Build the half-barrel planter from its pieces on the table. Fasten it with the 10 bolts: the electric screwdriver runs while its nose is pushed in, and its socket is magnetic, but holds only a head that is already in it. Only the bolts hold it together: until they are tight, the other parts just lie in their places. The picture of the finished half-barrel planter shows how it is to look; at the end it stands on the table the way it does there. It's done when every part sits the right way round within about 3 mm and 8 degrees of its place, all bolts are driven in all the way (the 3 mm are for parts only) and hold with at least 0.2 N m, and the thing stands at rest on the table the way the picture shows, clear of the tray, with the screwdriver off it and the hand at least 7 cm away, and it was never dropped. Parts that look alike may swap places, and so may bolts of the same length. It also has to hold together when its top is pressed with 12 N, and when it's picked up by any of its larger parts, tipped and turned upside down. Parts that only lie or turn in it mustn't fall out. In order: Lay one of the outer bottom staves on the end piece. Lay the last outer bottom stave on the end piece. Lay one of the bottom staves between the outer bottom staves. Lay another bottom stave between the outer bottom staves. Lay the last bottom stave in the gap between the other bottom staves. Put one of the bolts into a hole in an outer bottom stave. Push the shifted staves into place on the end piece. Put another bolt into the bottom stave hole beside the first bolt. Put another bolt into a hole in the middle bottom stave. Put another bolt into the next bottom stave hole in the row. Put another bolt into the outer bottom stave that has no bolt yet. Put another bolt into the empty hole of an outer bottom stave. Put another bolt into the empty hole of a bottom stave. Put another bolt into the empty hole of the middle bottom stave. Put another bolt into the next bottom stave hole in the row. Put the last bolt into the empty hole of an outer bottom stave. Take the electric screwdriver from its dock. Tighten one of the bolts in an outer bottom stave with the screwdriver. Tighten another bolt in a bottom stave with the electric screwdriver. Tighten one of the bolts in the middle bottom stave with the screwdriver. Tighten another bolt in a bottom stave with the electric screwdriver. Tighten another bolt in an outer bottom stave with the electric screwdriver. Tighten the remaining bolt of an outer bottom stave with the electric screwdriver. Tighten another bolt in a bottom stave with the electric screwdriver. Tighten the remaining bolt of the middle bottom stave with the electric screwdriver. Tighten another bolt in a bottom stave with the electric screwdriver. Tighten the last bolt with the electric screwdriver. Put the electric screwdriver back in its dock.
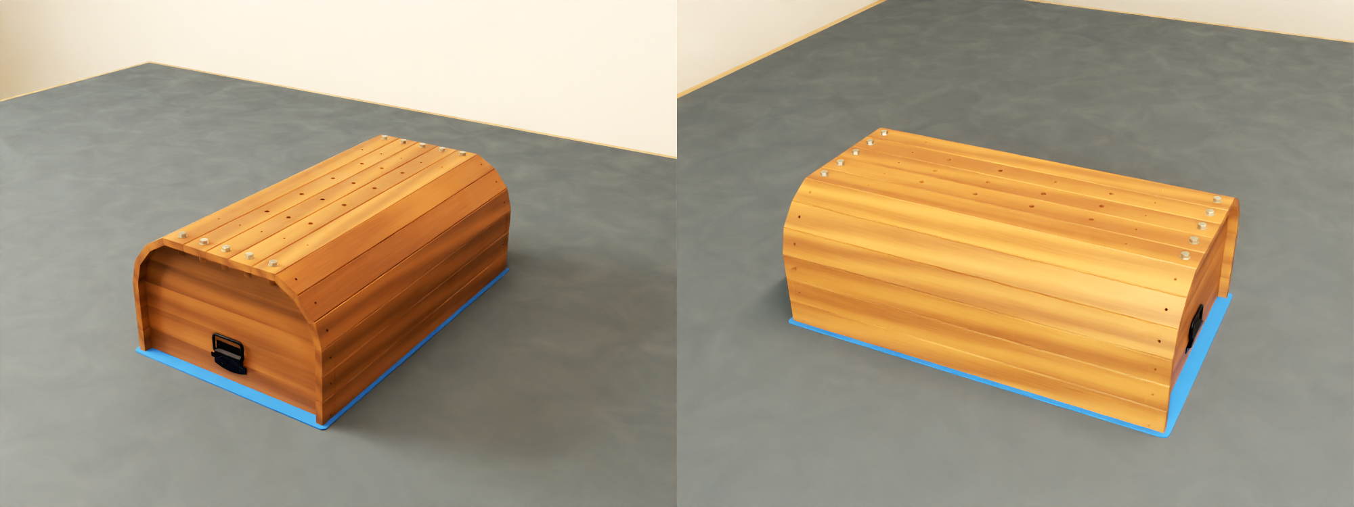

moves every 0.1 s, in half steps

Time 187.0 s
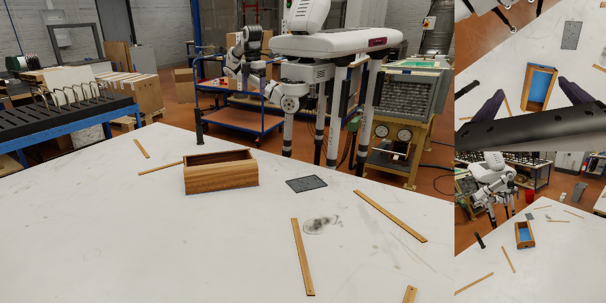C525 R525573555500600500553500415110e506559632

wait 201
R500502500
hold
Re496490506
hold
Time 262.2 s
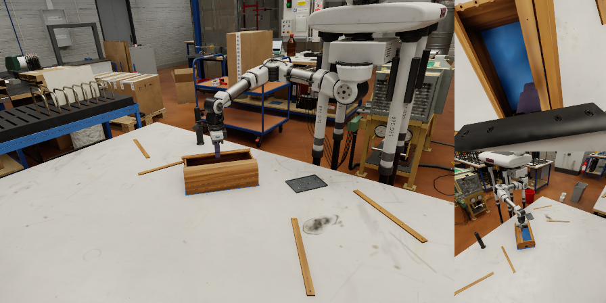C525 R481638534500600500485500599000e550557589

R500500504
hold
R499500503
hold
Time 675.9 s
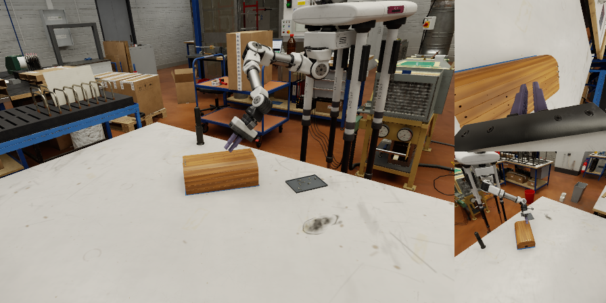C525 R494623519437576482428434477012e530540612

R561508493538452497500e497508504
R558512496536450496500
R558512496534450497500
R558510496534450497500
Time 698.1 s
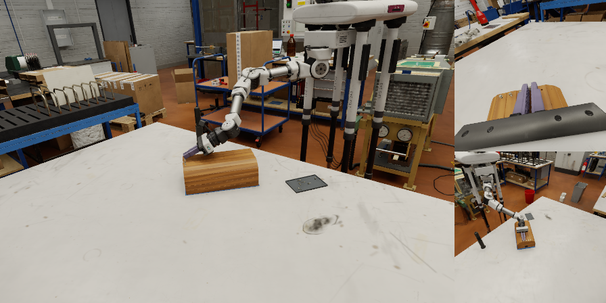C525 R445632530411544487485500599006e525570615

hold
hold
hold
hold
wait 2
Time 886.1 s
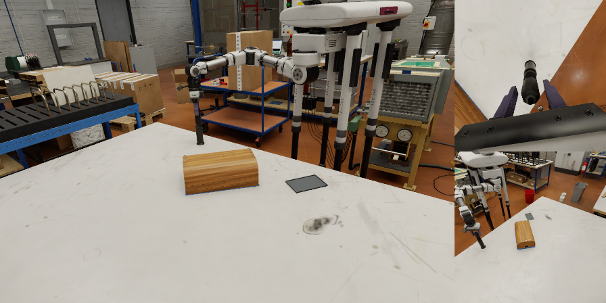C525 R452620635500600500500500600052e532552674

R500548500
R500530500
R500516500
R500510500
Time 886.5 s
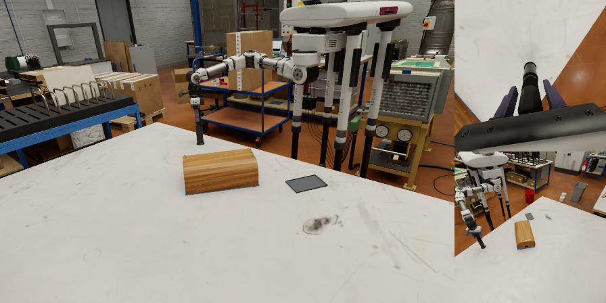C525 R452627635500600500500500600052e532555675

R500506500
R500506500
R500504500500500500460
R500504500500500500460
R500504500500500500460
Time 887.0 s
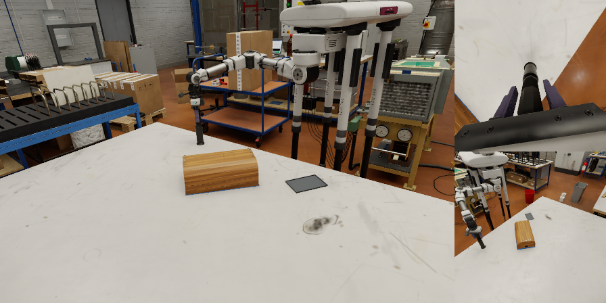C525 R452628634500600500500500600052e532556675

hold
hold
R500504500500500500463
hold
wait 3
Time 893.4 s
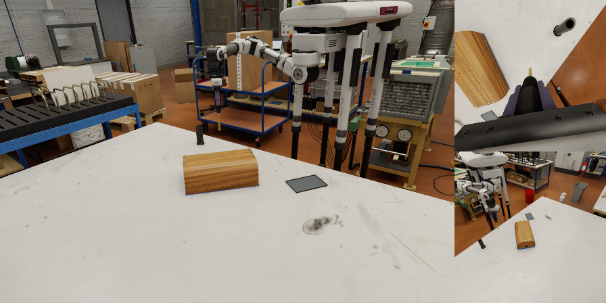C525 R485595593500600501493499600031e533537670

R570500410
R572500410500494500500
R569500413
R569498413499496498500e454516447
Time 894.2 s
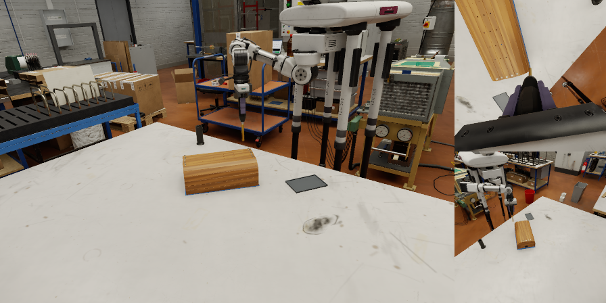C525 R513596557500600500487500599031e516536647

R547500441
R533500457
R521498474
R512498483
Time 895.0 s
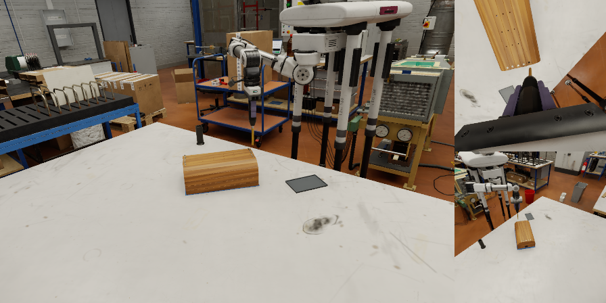C525 R521596546500600500486500599031e512536635

hold
hold
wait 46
R489500501
R477502498
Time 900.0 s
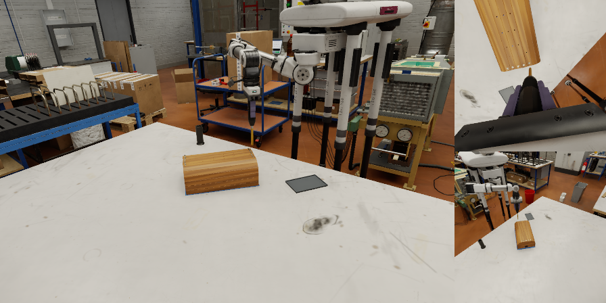C525 R520596546500600500485500599031e511536635

R472506498
R479506497
R488506499
R496506500
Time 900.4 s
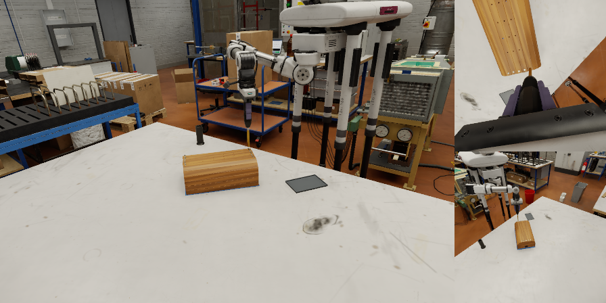C525 R516598546500600500486500599031e511538635

R500506500
R500504500
R500502500
R500502500
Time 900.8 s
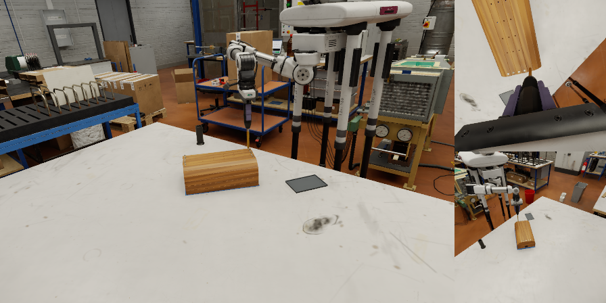C525 R516599546500600500486500599031e511538635

R500502500
R500502500
hold
hold
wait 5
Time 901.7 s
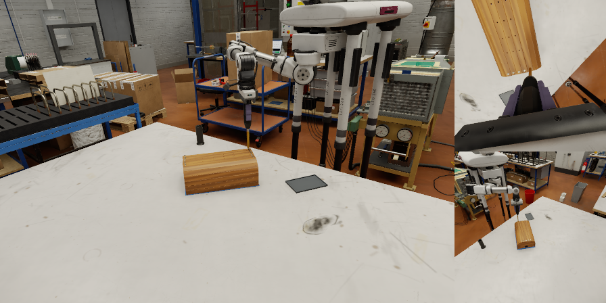C525 R516599545500600500486500599031e511538635

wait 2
R500506500
R502508499
R502510499
R500510500
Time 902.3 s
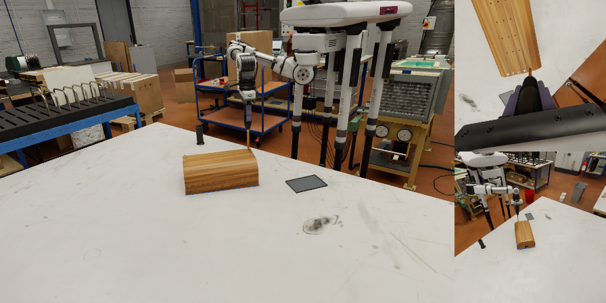C525 R516600545499600500486499599031e510538635

hold
hold
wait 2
R503502501
R503496501
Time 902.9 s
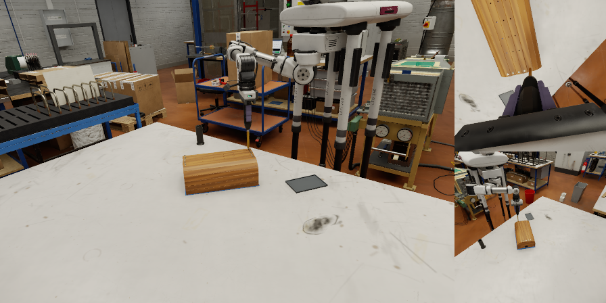C525 R516600545499600500486500599031e510538635

R503496501
hold
hold
hold
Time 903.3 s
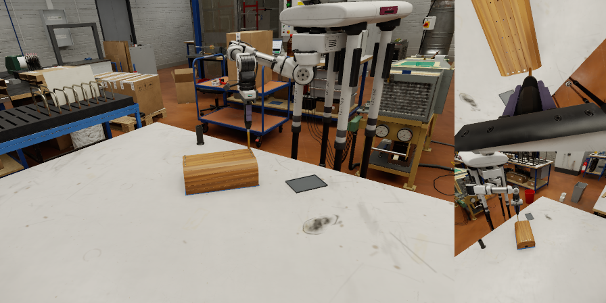C525 R516600546500600500485500599031e511538635

hold
R500498500
hold
hold
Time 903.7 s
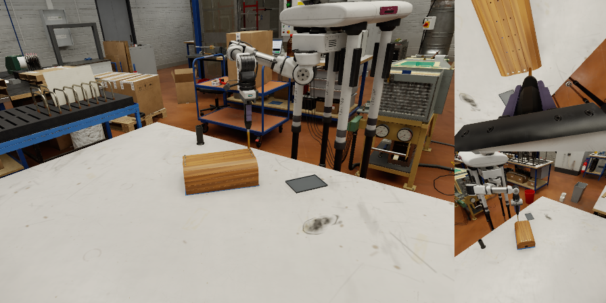C525 R516600546500600500485500599031e511538635

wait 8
R500500500
R500502500
R500504500
R500508500
R500512500
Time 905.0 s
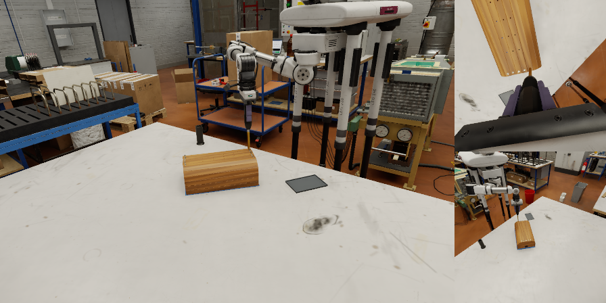C525 R516600545500600500486500599031e510538635

hold
R500508500
hold
R500508500
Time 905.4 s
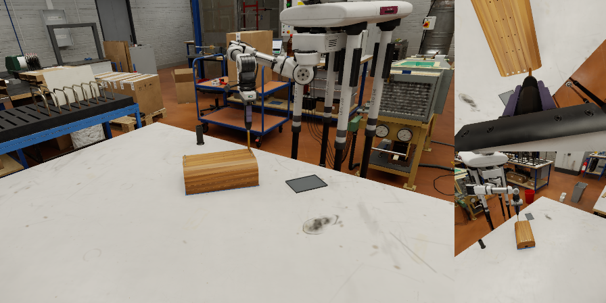C525 R516601545500600500486500599031e510539635

hold
hold
hold
R500508500
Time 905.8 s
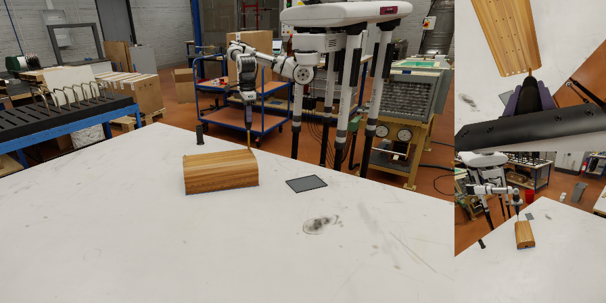C525 R516601545500600500485500599031e510539635

hold
hold
hold
hold
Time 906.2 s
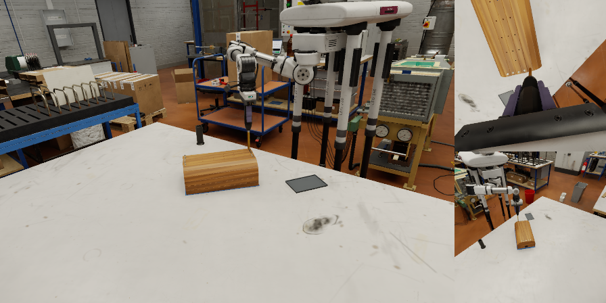C525 R516601545500600500486500599031e510539635

hold
hold
hold
hold
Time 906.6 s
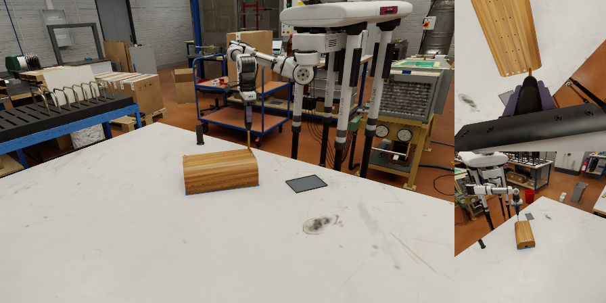C525 R516601545500600500486500599031e510539635

hold
hold
hold
hold
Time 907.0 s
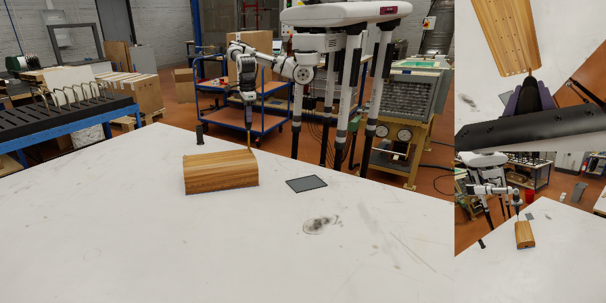C525 R516601545500600500486500599031e510539635

hold
hold
hold
hold
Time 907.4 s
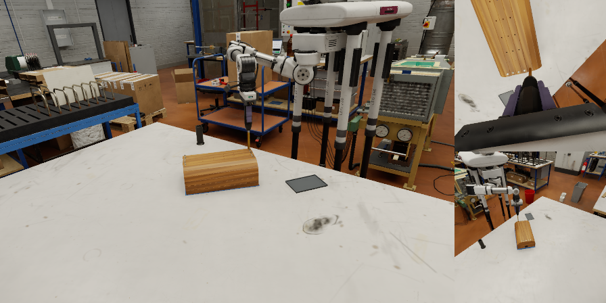C525 R516601545500600500485500599031e510539635

hold
R500508500
hold
hold
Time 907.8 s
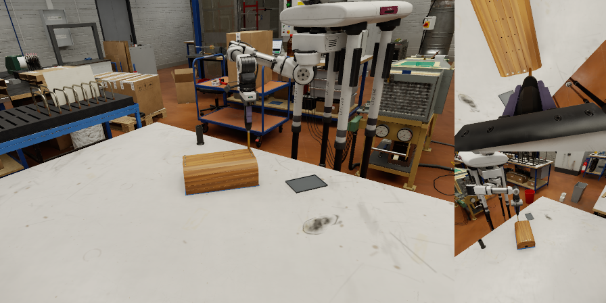C525 R516602545500600500486500599031e510539635

hold
hold
hold
hold
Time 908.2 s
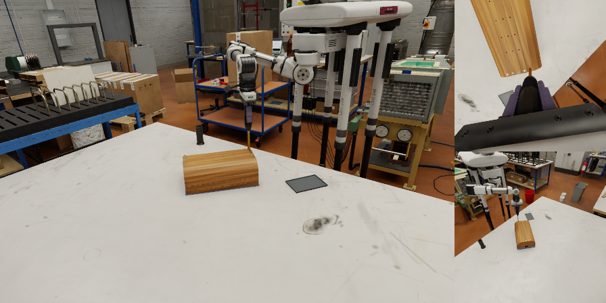C525 R516602545500600500486500599031e510539635

hold
hold
hold
R500508500
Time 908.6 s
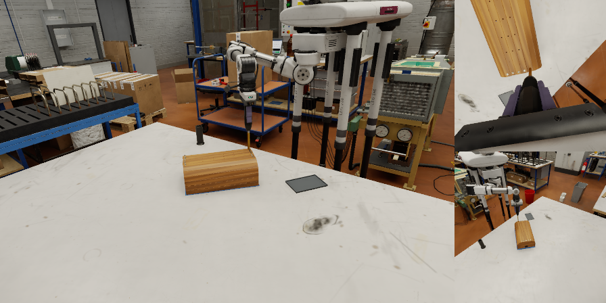C525 R516602545500600500486500599031e510539635

hold
hold
hold
hold
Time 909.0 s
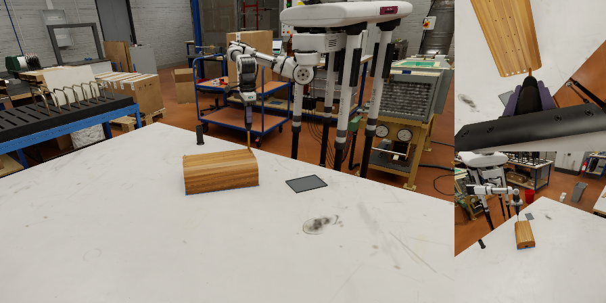C525 R516602545500600500486500599031e510539635

hold
hold
hold
R500508500
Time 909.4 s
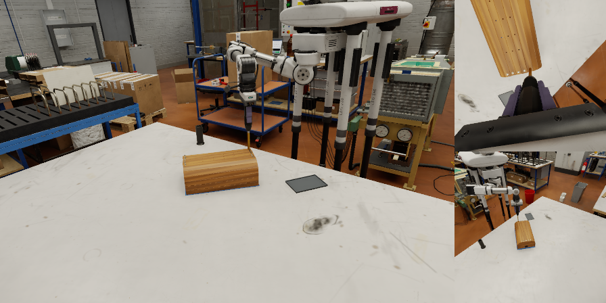C525 R516602545500600500485500599031e510539635

hold
hold
hold
hold
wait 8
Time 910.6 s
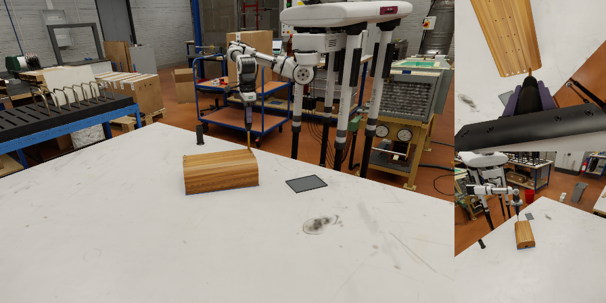C525 R516602545499600500485500599031e510539635

hold
hold
hold
hold
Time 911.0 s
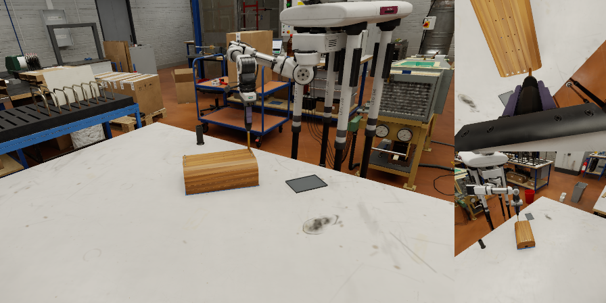C525 R516602545499600500485500599031e510539635

hold
hold
hold
hold
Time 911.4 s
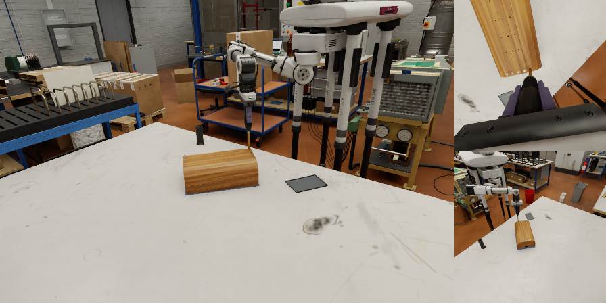C525 R516602545499600500485500599031e510539635

hold
hold
hold
hold
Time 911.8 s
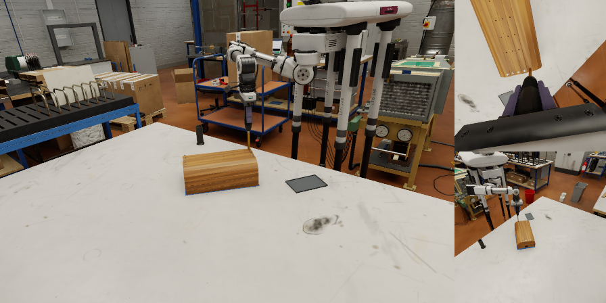C525 R516602545499600500486500599031e510539635

hold
hold
hold
hold
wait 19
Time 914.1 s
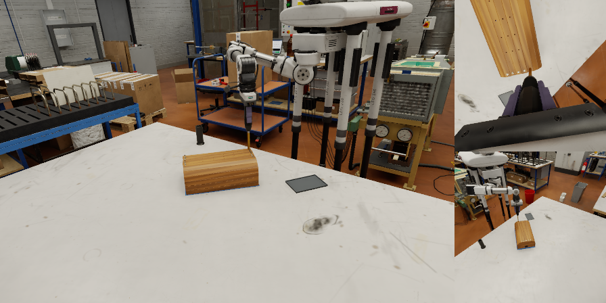C525 R516602545500600500486500599031e510539635

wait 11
R500502500
R500490500
R500480500
R502476495
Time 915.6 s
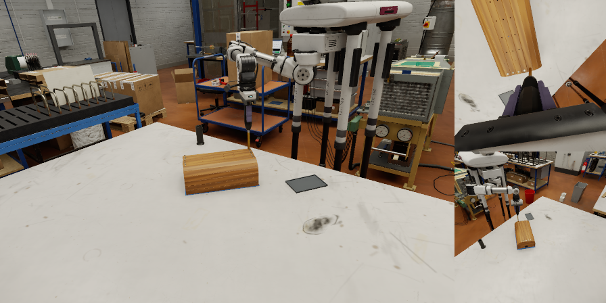C525 R516600545500600500485500599031e511538635

R502476486
R503486474
R501498470
R502504481
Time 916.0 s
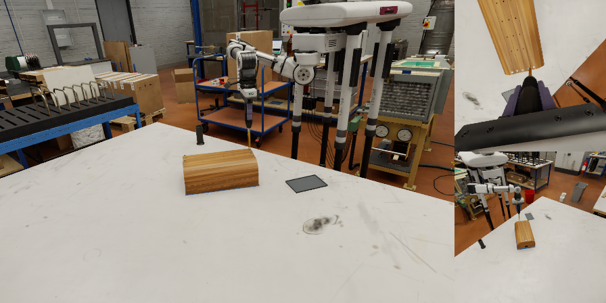C525 R517598541500600501486499599031e510537631

R501506493
R500506500
R500504500
R500504500
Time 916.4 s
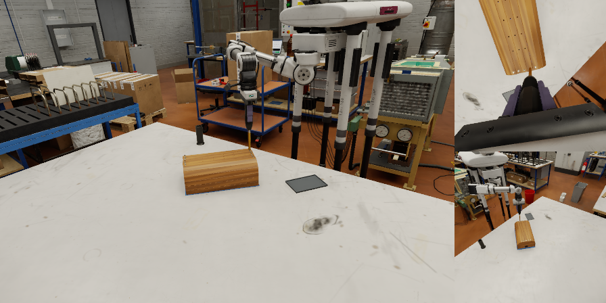C525 R517599540500600500486500599031e509537630

hold
R501504502
R500504500
R500504500
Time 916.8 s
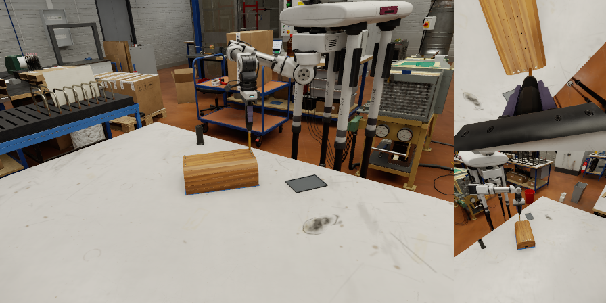C525 R517599540500600500486500599031e509538630

hold
hold
hold
hold
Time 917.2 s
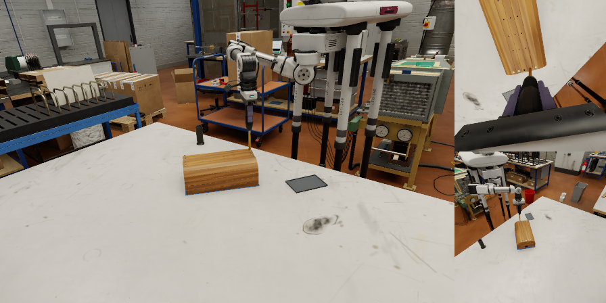C525 R517599540500600500486500599031e509538630

hold
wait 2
R498504501
R498508501
R498510501
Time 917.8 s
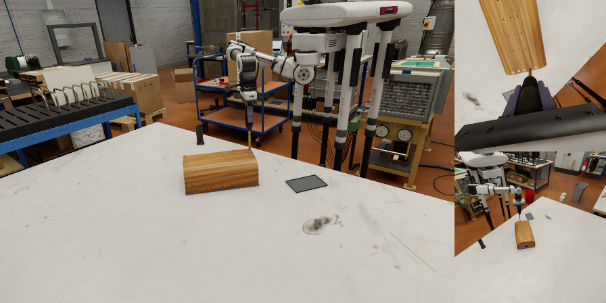C525 R517600540500600500486500599031e509538630

R498510501
hold
R498508501
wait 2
R500504500
